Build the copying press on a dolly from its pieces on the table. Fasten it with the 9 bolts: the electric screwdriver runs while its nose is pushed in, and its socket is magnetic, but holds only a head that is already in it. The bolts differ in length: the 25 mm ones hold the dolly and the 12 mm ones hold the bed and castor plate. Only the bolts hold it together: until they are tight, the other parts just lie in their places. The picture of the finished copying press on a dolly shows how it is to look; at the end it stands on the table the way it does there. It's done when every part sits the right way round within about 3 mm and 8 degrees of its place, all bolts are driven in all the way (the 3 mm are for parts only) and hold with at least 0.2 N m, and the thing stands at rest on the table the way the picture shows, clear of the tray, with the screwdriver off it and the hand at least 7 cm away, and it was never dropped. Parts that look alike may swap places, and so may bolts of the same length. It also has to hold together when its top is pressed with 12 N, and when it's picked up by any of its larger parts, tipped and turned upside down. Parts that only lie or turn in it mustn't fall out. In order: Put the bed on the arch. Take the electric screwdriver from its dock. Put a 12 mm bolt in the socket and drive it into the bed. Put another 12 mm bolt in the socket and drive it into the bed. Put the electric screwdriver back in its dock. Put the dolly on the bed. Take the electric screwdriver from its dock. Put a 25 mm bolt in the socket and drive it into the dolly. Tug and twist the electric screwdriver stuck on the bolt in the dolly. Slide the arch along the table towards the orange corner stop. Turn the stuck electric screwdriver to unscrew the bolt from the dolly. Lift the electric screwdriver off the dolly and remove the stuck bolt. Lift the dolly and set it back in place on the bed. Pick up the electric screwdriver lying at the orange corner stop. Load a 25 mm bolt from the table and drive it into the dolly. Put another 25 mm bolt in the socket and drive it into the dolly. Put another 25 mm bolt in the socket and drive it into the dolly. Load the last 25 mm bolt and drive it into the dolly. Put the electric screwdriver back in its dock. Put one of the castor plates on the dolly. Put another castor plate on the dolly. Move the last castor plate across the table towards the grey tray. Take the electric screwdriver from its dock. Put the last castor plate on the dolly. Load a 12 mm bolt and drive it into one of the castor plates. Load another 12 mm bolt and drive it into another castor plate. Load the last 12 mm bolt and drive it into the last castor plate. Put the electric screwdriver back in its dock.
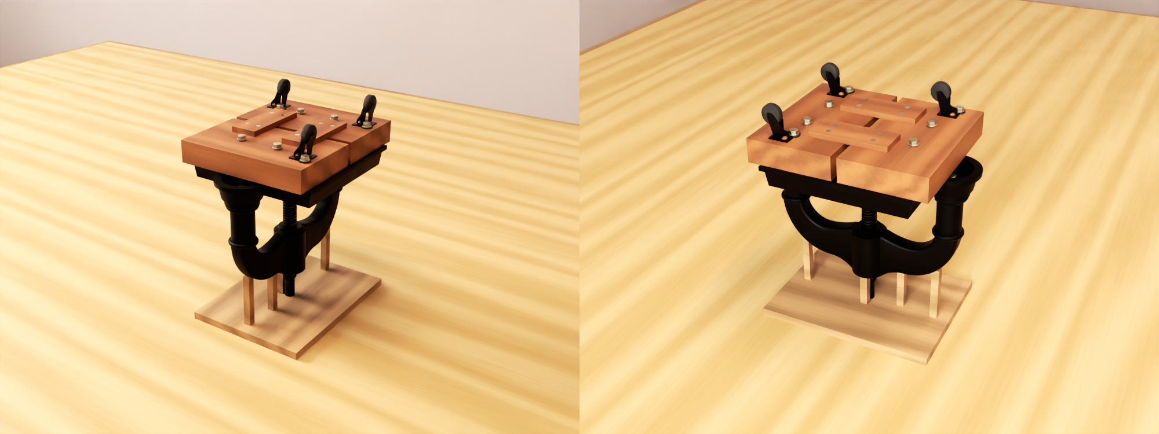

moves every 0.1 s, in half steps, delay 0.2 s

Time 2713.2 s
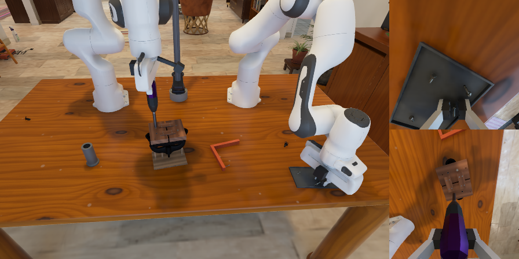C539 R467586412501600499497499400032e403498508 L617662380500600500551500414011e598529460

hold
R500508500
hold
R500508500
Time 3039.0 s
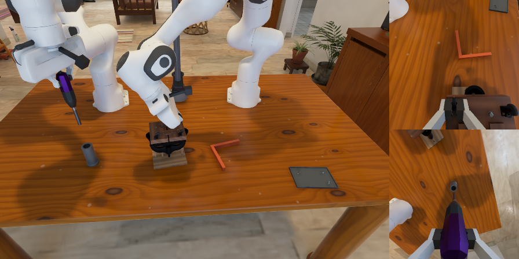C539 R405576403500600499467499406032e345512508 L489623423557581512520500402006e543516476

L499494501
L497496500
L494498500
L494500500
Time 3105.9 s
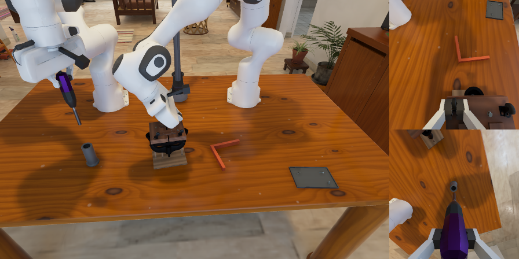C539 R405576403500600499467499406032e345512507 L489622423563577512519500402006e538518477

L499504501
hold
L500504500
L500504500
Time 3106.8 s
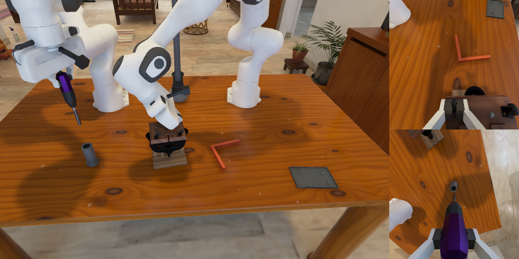C539 R405576403500600499467499406032e345512507 L489623423563577512519500402006e538518476

hold
hold
hold
hold
hold
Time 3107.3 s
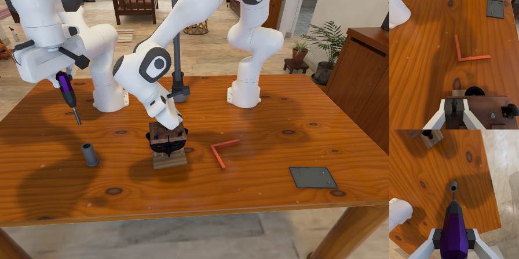C539 R405576403500600499467499406032e345512507 L489623423563577512519500402006e538518476

hold
hold
hold
hold
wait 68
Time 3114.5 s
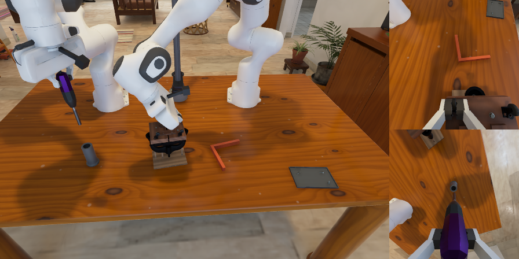C539 R405576403500600499467499406032e345512507 L489623423563577512519500402006e538518476

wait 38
L500504500
L500502500
L500500500
L500498500
L501496501
L500496503
hold
L499500501499500501500
hold
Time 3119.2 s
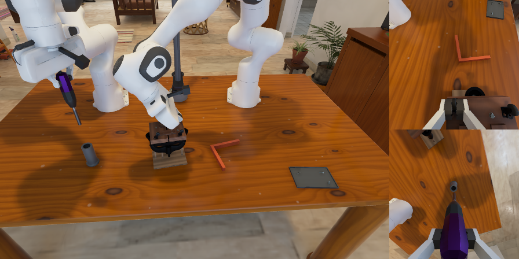C539 R405576403500600499467499406032e345512507 L489623424563577512519500402006e538518477

hold
hold
hold
hold
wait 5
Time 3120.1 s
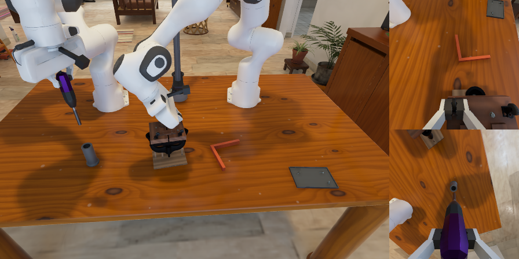C539 R405576403500600499467499406032e345512507 L489623424562577511519499402006e538518477

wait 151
L500498500
L500496500
L499498499
L496500499
hold
L496500499
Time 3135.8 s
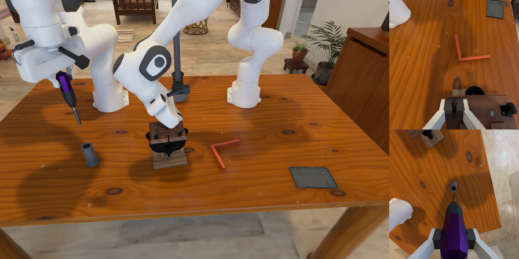C539 R405576403500600499467499406032e345512507 L489622424562578511519499402006e539517477

L496500499501500501500
L496500499
L496500499
L496500499
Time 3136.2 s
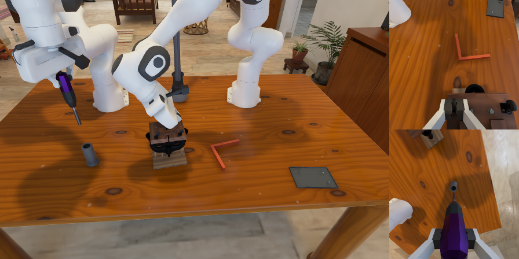C539 R405576403500600499467499406032e345512507 L488622424562578512519500402006e538518477

hold
L499500499
hold
hold
hold
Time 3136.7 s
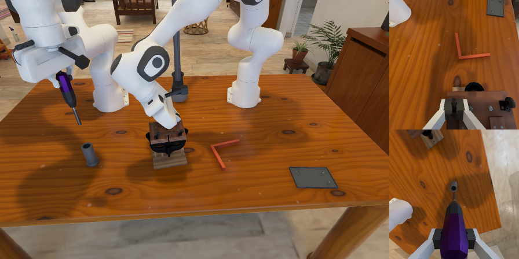C539 R405576403500600499467499406032e345512507 L487622423562578512519500402006e538518476

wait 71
L499502499
hold
L500502500
hold
L500502500
hold
hold
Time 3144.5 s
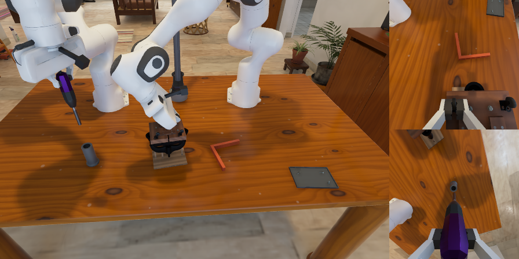C539 R405576403500600499467499406032e345512507 L487623423562578512519500402006e538519476

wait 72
L500502500
hold
hold
hold
hold
hold
L500502500
hold
hold
hold
hold
hold
hold
hold
hold
hold
hold
hold
hold
hold
hold
hold
hold
hold
hold
hold
hold
hold
hold
hold
hold
hold
hold
hold
hold
hold
hold
hold
hold
hold
hold
hold
hold
hold
hold
hold
hold
hold
hold
hold
hold
hold
hold
hold
hold
hold
hold
hold
hold
hold
hold
hold
hold
hold
hold
hold
hold
hold
hold
hold
hold
hold
hold
hold
hold
hold
L500502500
hold
hold
hold
hold
hold
hold
hold
hold
hold
hold
hold
hold
hold
hold
hold
hold
hold
hold
hold
hold
hold
hold
hold
hold
hold
hold
hold
hold
hold
hold
hold
hold
hold
hold
hold
hold
hold
hold
hold
hold
hold
hold
hold
hold
hold
hold
hold
hold
hold
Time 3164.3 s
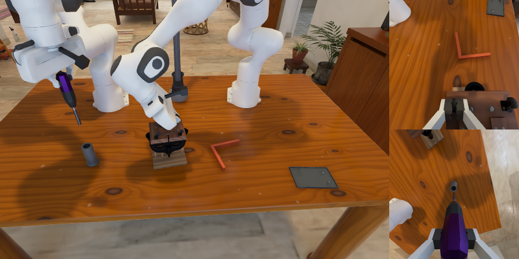C539 R405576403500600499467499406032e345512507 L487623423562578512519500402006e537519476

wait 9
L500502500499500501509
hold
L500502500500500500500
hold
hold
hold
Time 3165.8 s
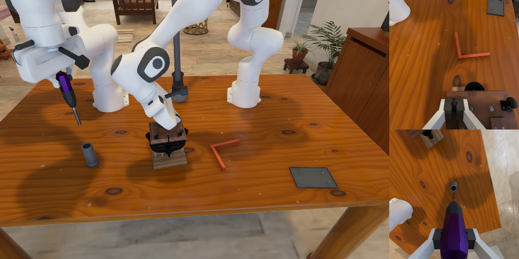C539 R405576403500600499467499406032e345512507 L487623423562578512519500402006e538519476

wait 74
L500502500500500500514
L500502500500500500508
hold
hold
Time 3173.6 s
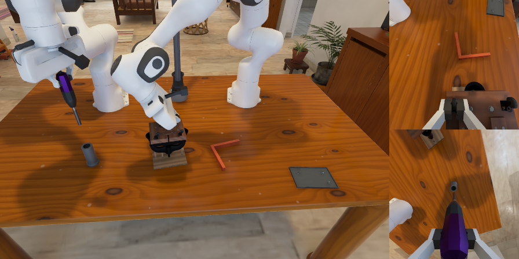C539 R405576403500600499467499406032e345512507 L487623423562578512519500402010e537519476

hold
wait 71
L500498500
L500496500
L500490500
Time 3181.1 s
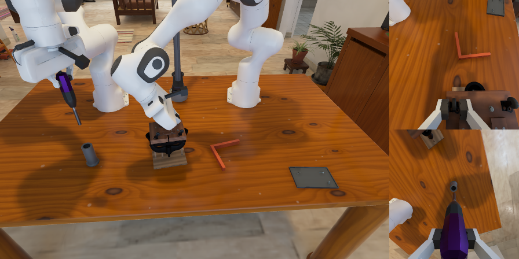C539 R405576403500600499467499406032e345512507 L487624423562578512519500402014e537519476

L500482500
L500476500
L501472501
L501474501
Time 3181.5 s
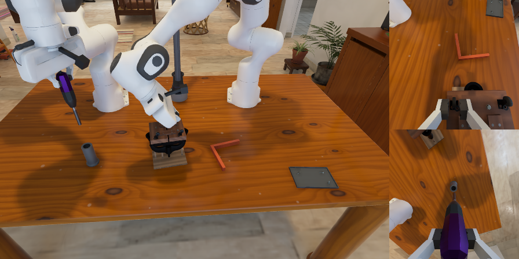C539 R405576403500600499467499406032e345512507 L487621423562578512519500402014e538518477

L500482500
L500492500
hold
hold
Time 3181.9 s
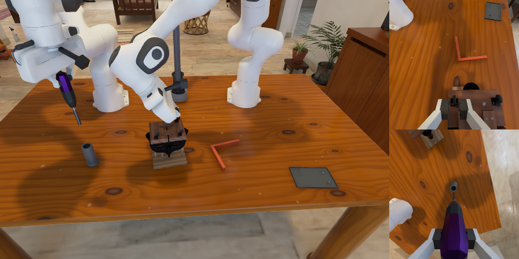C539 R405576403500600499467499406032e345512507 L487616423562578512519500402014e539516478

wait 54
R501496501 L501498499
R510496501 L504494499
R524494501 L511488497500500503495
R541492501 L524486493500502506500
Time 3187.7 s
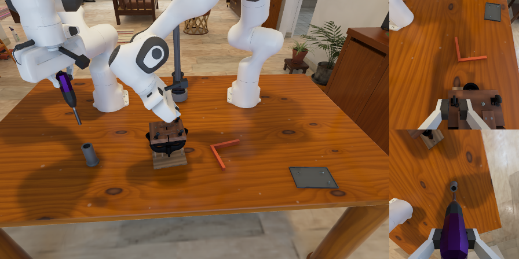C539 R406576403500600499467499406032e345512508 L487616423562578512519500402014e539516478

R558488498e527484479 L542484488499502507500
R574484500 L564488484500502508500
R586482501 L578492481500502511500
R595482501e551476469 L590500480500502514500
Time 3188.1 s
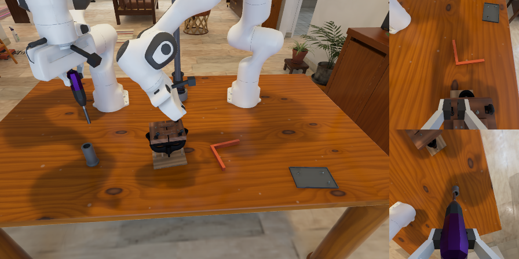C539 R418574403500600499467499406032e351509503 L496613421558581511517500402009e545511483

R599482499 L596506477500504514500
R600480501 L597512475500504514500
R599480499e565480474 L595516478499504513500
R598480501 L597520478499502513500
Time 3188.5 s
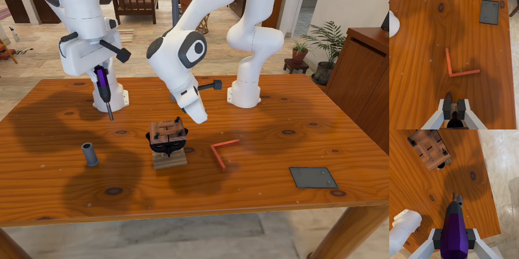C539 R436571403500600499467499406032e359505497 L514613417551585510515502401009e553506488

R596480502 L597524478499502513500
R596480502e578486487 L596526477497504514500
R598484504 L593526477499504516500
R598488504500500500500 L595526475500502514500
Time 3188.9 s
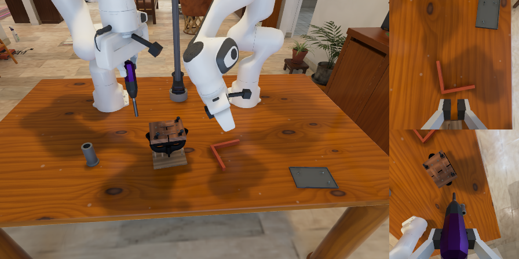C539 R460566403500600499467499406032e378500491 L537619411541591508511503401009e561502493

R599490502 L593528477499504513500
R599494499 L593530477497504511500
R599494499 L592530478499504513500
R598494501 L590530480497504514500
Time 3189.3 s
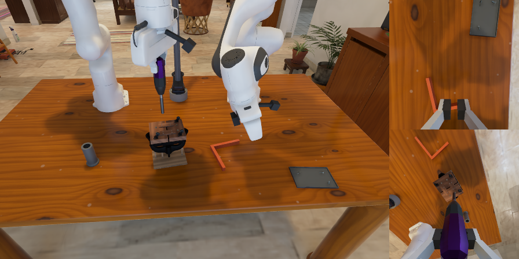C539 R481564404500600500467500406032e399499491 L557625406532594506508504400009e566502492

R599492502e602524508 L590530480497502514500
R599496499 L593530480497502511500
R595502498 L595530478497504511500
R586512501 L592534478499504513500
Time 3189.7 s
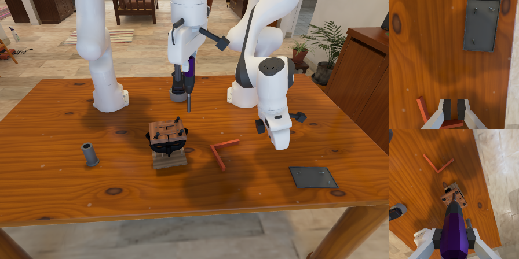C539 R503563404500600500467500406032e422504493 L577631402523597505505504400009e572504487

R571518500 L589536478499504513500
R554522500501500499500 L588538480496504513500
R537518500e525520489 L589538478496504513500
R520512500 L589542478497504511500
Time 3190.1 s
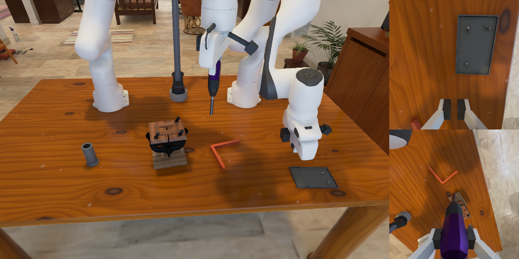C539 R517566404500600500467500406032e434511493 L594638397514599503502503400009e577507481

R508506500 L585546480497502511500
L572550484497502511500
L557550488497502509500
L538544490497502506500
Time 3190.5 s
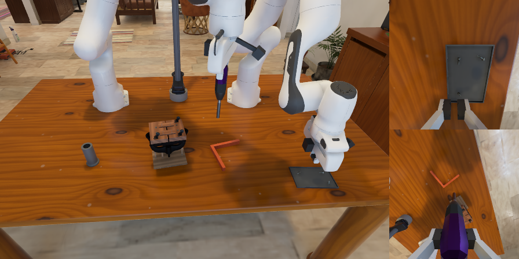C539 R522569404501600500467500406032e438514491 L613647393505600501499502400009e587514472

L523536494499500504500
L508522497
L501512499499500501500
hold
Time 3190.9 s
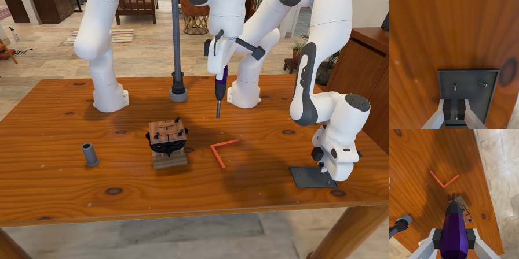C539 R521569404501600500467500406032e438514491 L621656391500600501497501400009e595522467

hold
hold
hold
hold
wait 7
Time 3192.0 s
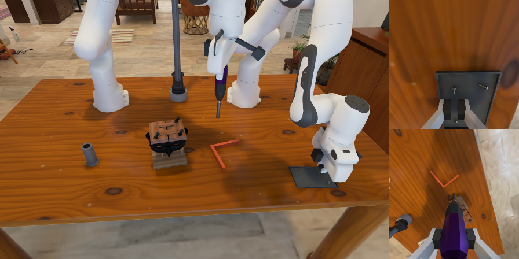C539 R521569404501600500467500406032e438514491 L621657391500600500497500400009e596522466

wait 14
L500504500
L499510499
L499514499
L497514500
L500510500
L499508499
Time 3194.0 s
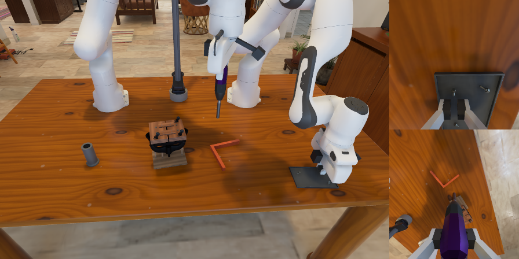C539 R521569404501600500467500406032e438514491 L620659391500600500497500400009e597524465

L499506499
L497506500
hold
L499502501
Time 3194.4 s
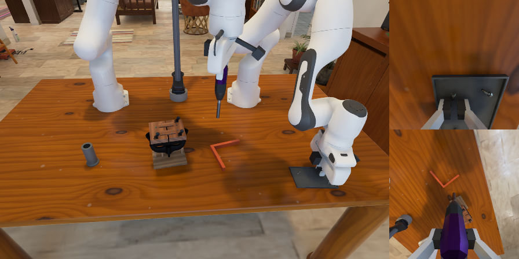C539 R521569404501600500467500406032e438514491 L620661391500600500497500400009e597525464

hold
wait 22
L500502500
L500502500500500500496
hold
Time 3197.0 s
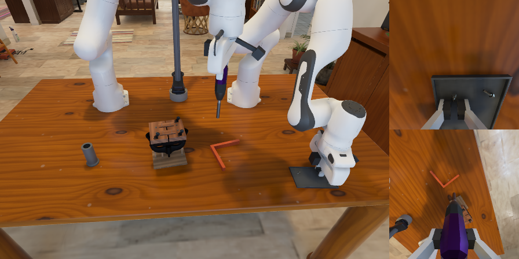C539 R521569404501600500467500406032e438514491 L620661391500600500497500400009e597525464

hold
L500500500500500500497
hold
hold
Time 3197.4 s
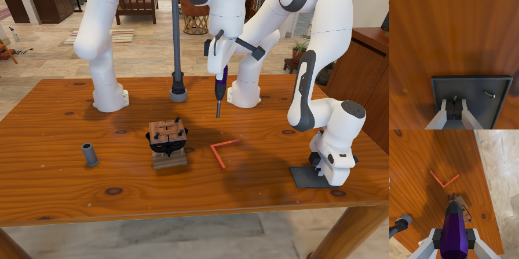C539 R521569404501600500467500406032e438514491 L620662391500600500497500400002e597525464

L500498500
L501494499
L501488499
L500482500
L499480501
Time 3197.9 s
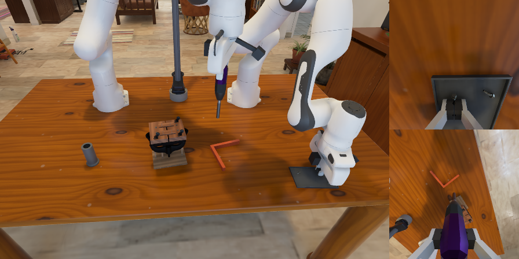C539 R521569404501600500467500406032e438514491 L620661391500600500497500400001e597525464

L501482501
L503488500
hold
hold
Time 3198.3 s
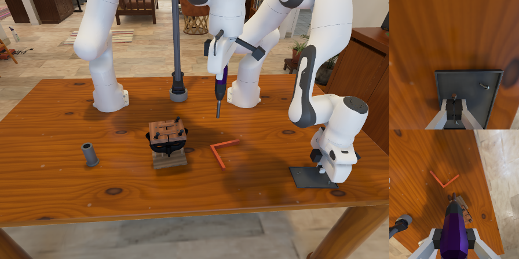C539 R521569404501600500467500406032e438514491 L620657391500600500497500400001e596523466

L500500500
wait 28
L499496499
L499492499501498501500
L494484500503494503500
L492478500504488504500
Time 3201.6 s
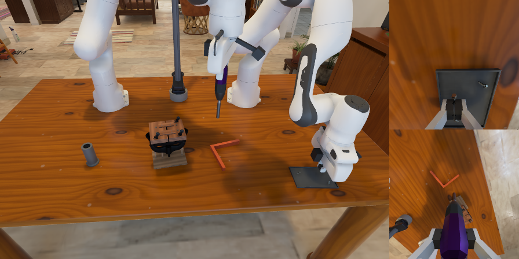C539 R521569404501600500467500406032e438514491 L620656391499600500498500400001e596522467

L483472500509482508500
L476470502513476510500
L470470502514474511500
L465472502514472511500
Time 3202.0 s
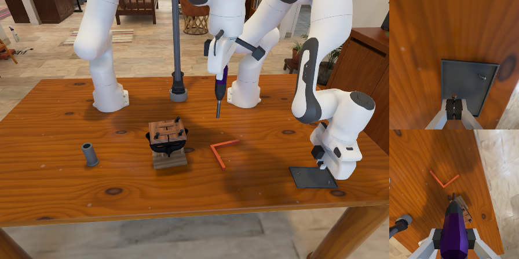C539 R521569404501600500467500406032e438514491 L617651391494600506511507401001e594519469

L460476503517470511500
L459478502517470511500
L459480502518472510500
L458482500518472510500
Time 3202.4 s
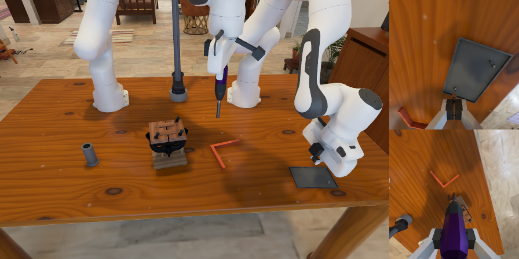C539 R521569404500600500467500406032e438514491 L609646392485598514530518406001e592518470

L458482500520472508500
L459484499520472508500
L458486500520472508500
L456486502521472507500
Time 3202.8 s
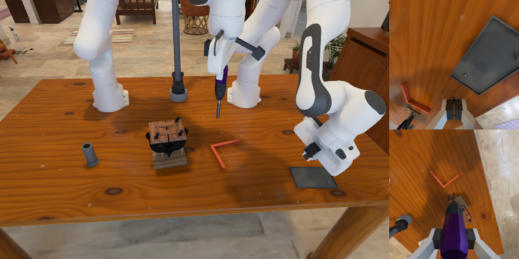C539 R521569404501600500467500406032e438514491 L601642392475594523548533418001e590517469

L458486503523474506500
L458484500523474506500
L456486502523474506500
L456484502524476504500
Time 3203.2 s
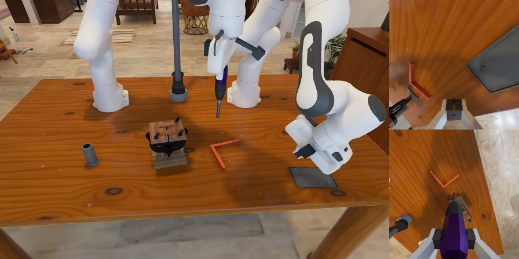C539 R521569404501600500467500406032e438514491 L590638392464587532563549439001e589519467

L458486503525476503500
L458486503525476503500
L458488503525476503500
L458486503525476503500
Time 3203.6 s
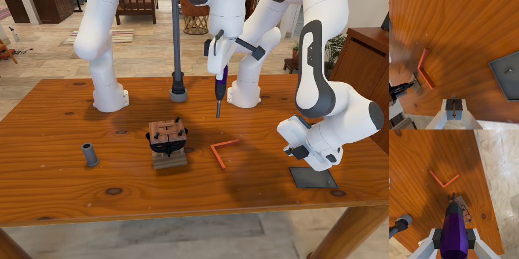C539 R521569404501600500467500406032e438514491 L582635393456581539571558459001e588520466

L458486503527478501500
L455486503528480503500
L455486503530480501500
L458486503528480500500
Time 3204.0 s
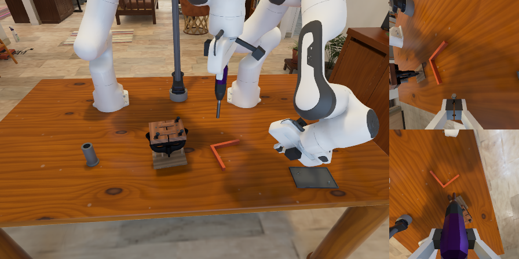C539 R521569404501600500467500406032e438514491 L571632394447571547575565488001e586522463

L458486503528480500500
L456488504531482500500
L456488504531482500500
L458488503531484500500
